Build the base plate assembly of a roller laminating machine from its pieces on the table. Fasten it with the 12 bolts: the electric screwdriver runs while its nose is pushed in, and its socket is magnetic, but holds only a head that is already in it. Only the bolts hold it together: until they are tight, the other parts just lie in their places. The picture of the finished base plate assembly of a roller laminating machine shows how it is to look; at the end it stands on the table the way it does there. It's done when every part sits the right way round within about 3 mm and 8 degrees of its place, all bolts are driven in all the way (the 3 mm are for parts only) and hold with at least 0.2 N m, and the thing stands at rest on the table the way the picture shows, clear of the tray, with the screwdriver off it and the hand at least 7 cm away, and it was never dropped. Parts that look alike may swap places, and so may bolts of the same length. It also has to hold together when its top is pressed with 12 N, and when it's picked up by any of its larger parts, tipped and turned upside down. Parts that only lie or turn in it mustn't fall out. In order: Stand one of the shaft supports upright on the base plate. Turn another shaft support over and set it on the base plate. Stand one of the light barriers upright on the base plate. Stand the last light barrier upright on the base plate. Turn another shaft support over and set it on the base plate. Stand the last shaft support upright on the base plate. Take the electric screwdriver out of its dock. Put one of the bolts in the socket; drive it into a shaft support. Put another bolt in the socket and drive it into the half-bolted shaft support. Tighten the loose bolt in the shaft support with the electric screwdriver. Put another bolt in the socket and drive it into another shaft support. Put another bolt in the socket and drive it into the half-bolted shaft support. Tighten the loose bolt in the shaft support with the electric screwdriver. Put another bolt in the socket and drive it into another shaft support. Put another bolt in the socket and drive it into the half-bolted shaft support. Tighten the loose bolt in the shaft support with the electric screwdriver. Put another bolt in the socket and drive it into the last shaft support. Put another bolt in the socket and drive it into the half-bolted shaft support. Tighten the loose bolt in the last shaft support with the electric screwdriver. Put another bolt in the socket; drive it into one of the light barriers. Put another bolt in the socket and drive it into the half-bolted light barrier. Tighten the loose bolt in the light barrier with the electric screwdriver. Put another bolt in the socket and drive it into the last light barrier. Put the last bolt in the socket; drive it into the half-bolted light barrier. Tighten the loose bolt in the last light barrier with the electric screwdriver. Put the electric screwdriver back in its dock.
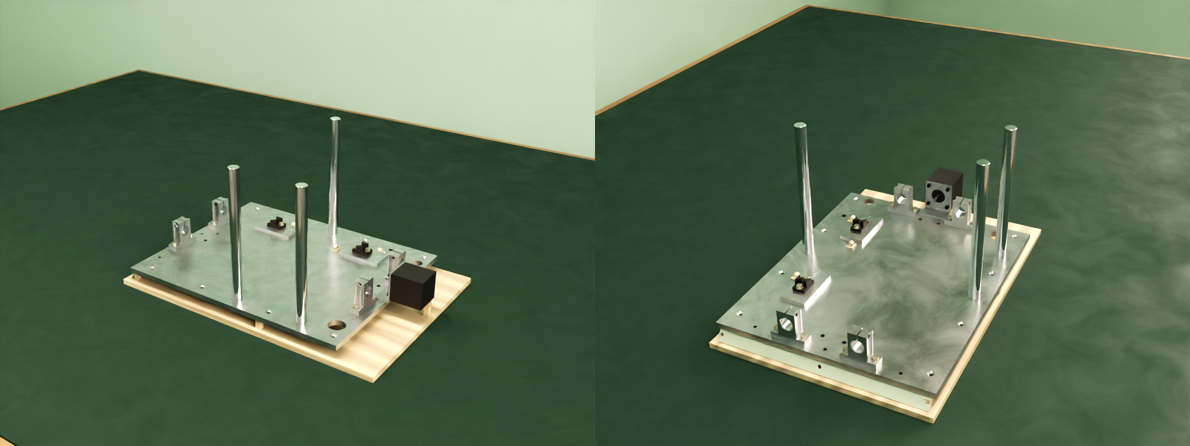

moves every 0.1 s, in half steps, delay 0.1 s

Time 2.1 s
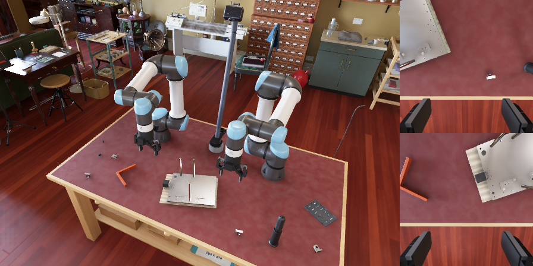C537 R435732513500600500590500457085 L538735474499600499590500457086

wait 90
R499500503
R490502508500502500500
R480506519500506500500
R464512534500508500500
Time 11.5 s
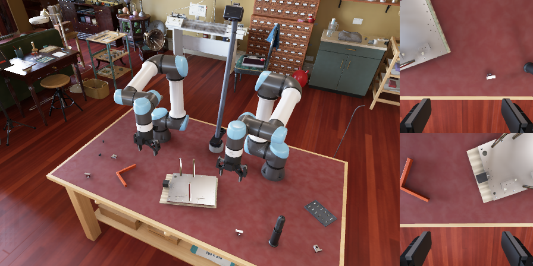C537 R433733515500600500590500456085 L538735474499600499590500457086

R450516546500512500500
R437522558500514500500
R429526565500516500500
R427530566501518502500
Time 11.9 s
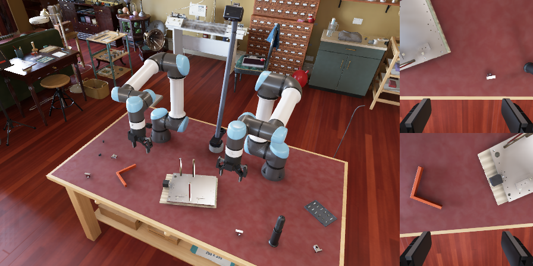C537 R421737526500600500585499448085 L538735474499600499590500457086

R427532566501518502500
R429536565501516502500
R428540568501516502500
R427542566501518502500
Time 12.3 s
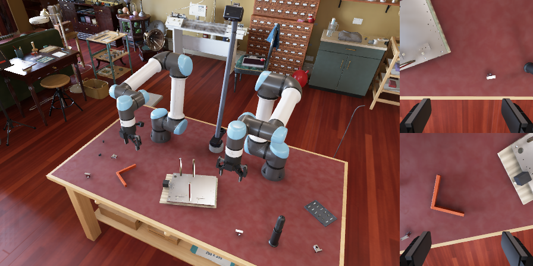C537 R405745541500600500578499437085 L538735474499600499590500457086

R429544565501518502500
R429548563501518502500
R433548559501516502500
R435550559501516502500
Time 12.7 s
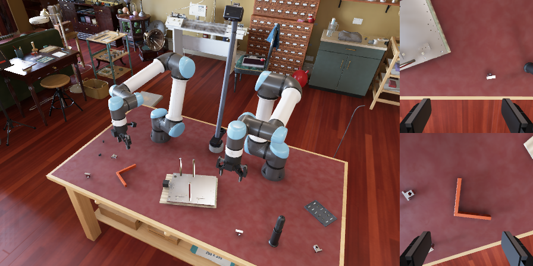C537 R389755555500600499568499427085 L538735474499600499590500457086

R435550559501518502500
R435554559501518502500
R437558558501516502500
R437562558503516501500
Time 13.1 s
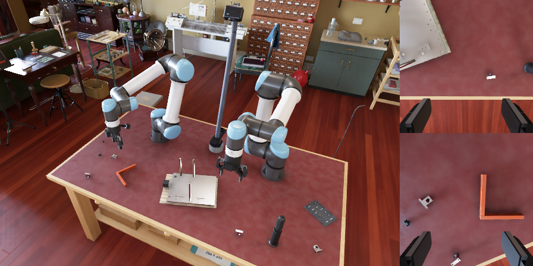C537 R375767568501600499558499419085 L538735474499600499590500457086

R439566557503518501500
R442566554501518502500
R443568551501518504500
R453560543501514504500
